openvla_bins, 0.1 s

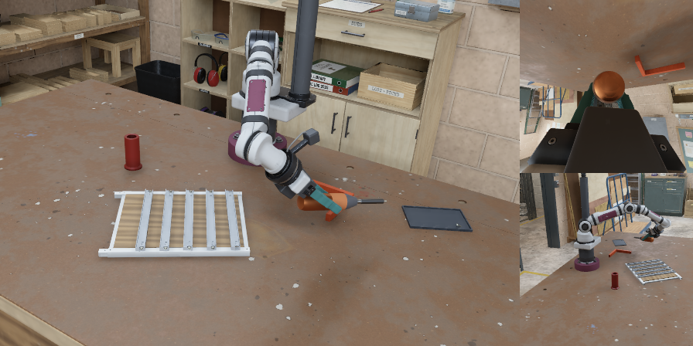R 147 61 1157, 65 45 61, -37 -52 77, 37. Camera 690, 6 -89 -46

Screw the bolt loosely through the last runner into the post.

119 118 127 133 130 146 0
